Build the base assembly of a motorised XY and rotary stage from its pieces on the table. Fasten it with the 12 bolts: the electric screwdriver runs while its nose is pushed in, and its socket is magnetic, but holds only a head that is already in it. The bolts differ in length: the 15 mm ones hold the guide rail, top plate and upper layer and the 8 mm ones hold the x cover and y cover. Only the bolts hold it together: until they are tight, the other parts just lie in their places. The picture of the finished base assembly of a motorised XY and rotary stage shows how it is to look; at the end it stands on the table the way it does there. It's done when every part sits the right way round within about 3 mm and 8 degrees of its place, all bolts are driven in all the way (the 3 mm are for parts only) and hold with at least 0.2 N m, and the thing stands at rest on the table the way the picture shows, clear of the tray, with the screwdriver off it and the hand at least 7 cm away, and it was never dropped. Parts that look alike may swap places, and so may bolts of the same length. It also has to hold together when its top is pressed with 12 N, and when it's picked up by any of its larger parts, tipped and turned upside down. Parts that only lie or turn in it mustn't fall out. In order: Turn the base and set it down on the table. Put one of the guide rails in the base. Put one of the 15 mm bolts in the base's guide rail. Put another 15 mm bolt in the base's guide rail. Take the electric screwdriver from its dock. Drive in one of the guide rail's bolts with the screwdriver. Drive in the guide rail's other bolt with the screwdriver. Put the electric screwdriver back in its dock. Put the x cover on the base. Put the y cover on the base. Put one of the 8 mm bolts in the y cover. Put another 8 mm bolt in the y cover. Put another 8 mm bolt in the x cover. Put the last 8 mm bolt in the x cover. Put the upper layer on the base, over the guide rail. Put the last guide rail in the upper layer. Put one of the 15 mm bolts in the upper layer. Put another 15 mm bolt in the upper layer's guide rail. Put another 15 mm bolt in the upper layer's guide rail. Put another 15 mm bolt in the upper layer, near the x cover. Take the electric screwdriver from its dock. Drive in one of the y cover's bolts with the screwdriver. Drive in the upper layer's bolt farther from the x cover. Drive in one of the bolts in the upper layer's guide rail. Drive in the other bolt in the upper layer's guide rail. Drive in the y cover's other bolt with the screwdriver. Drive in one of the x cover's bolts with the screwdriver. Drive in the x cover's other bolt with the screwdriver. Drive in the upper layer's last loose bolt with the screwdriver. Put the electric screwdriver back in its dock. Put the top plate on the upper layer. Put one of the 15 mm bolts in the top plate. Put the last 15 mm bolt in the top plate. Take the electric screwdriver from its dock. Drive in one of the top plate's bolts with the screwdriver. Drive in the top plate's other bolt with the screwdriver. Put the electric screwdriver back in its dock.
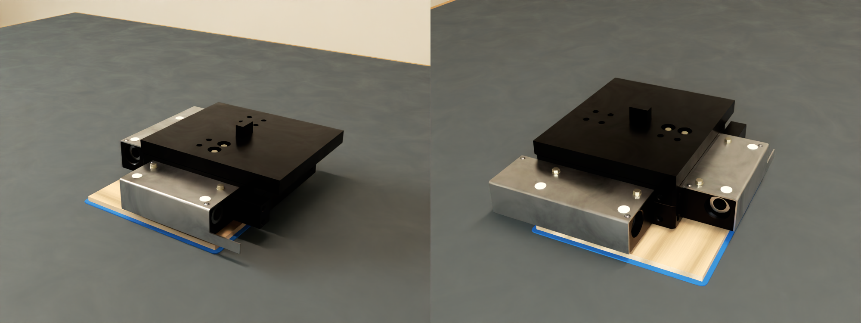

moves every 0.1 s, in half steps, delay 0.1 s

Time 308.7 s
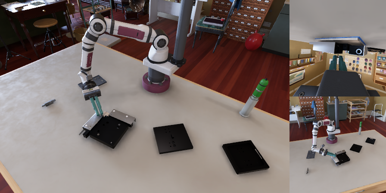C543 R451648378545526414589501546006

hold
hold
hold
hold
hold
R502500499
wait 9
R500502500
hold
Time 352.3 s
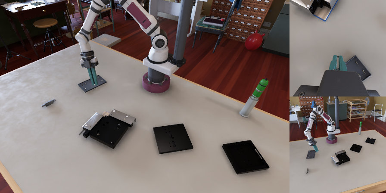C543 R433649432513593467403519514006

R516492457481558466500
R519494459483556464500
R521494458483556464500
R521494458482554462500
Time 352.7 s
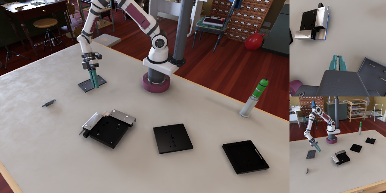C543 R437647422518582446428548550006

R521494458481552460500
R521494460482550455500
R520494463484550455500
R520494463483548453500
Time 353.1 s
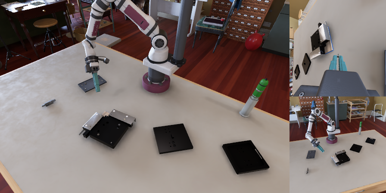C543 R442646413519568430470572562006

R520494463483546453500
R520492463485544450500
R522490464486542448500
R523492466485542446500
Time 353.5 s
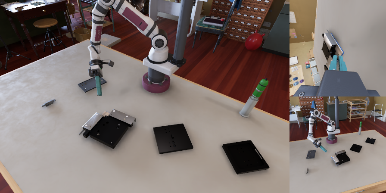C543 R447644405516553417519581556006

R522494464485540446500
R524494463487538445500
R524492463487536445500
R524490463489536443500
